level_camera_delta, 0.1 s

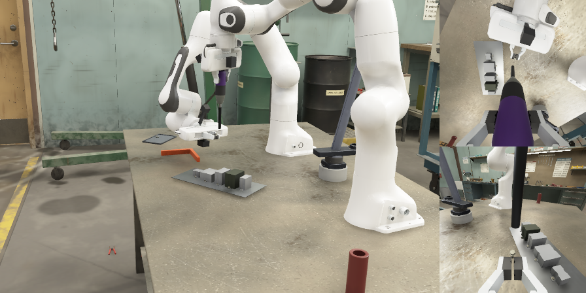R -13 462 1756, 63 4 -77, -77 -5 -63, 3. L 9 243 1730, -1 100 0, 58 0 82, 37. Camera 1346, 0 27 96, 100 -1 0

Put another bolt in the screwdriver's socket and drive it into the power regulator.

R512499486501501493503 L500499500500500500463
